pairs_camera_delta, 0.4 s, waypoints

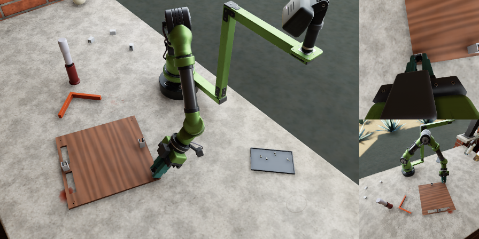R -78 173 1120, -56 70 44, -37 -68 63, 18. Camera 970, 0 -68 -74

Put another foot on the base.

position x=+0 y=+2 z=+2 rotation rx=+0.1 ry=+0.0 rz=-0.1 grip=+16
